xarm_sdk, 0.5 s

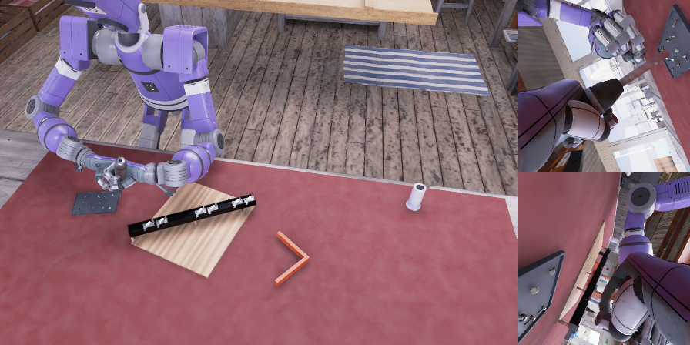R 485 43 79, 79 56 -26, -58 82 0, 0, tips 17 39 107, 19 51 108, 7 44 64, -10 42 57. L 567 66 175, 77 -63 -11, 60 77 -19, 0, tips 36 -64 103, 20 -35 72, 5 -34 71, -9 -30 67. Base. Camera 1317 710 1082, -70 -15 -70, -21 98 -1
right.set_servo_cartesian([485.3, 43.0, 79.3, 179.4, 75.1, -145.2])
right.set_gripper_position(0)
right.move_thumb(17.1, 38.7, 106.7)
right.move_index(19.1, 51.2, 108.0)
right.move_middle(6.6, 44.4, 64.0)
right.move_ring(-9.9, 42.0, 57.4)
left.set_servo_cartesian([567.0, 65.7, 175.4, -120.6, 77.4, -159.1])
left.set_gripper_position(0)
left.move_thumb(36.4, -64.2, 102.6)
left.move_index(19.6, -34.8, 72.3)
left.move_middle(5.5, -34.4, 71.4)
left.move_ring(-8.8, -30.2, 67.3)
base.move(0.0, 0.0, 0.0)

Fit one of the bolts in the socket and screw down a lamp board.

right.set_servo_cartesian([484.9, 43.1, 79.4, 179.4, 75.1, -145.2])
right.move_thumb(17.4, 42.2, 105.1)
right.move_index(20.1, 46.2, 104.1)
right.move_middle(6.6, 44.6, 64.5)
right.move_ring(-9.9, 42.0, 57.3)
left.set_servo_cartesian([557.3, 45.6, 207.1, -186.6, 80.6, -221.7])
left.move_thumb(33.5, -74.0, 96.3)
left.move_index(21.3, -42.8, 54.4)
left.move_middle(6.4, -41.4, 53.4)
left.move_ring(-10.3, -41.3, 47.3)
